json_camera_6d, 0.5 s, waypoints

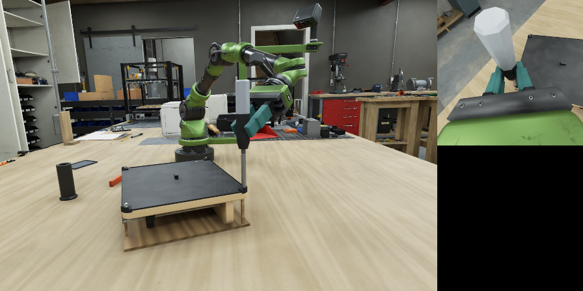R 53 -37 568, -59 68 -44, -68 -12 72, 28. Camera 301, -3 -98 -20
{"arm": {"position": [0.053, -0.037, 0.568], "rotation": [-0.435, -0.726, -0.533, -0.681, -0.122, 0.722], "gripper": 0.028}}

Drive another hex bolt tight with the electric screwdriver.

{"arm": {"position": [0.054, -0.032, 0.572], "rotation": [-0.442, -0.706, -0.553, -0.680, -0.137, 0.720], "gripper": 0.000}}
